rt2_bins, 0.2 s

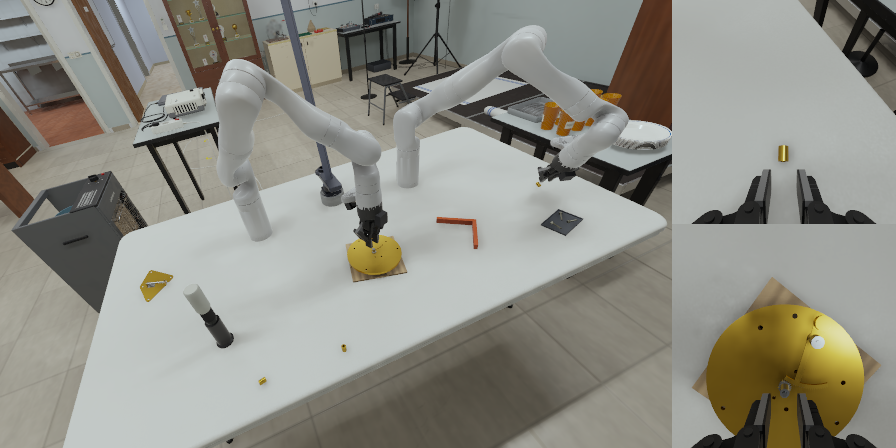R 393 -5 88, 1 -1 -100, -38 92 -1, 23. L 395 713 65, -51 22 -83, 39 92 1, 22. Camera 1062 -295 749, -75 20 -63, 36 92 -14

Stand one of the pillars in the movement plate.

0 128 128 130 128 128 128 187 128 128 128 128 128 128 190
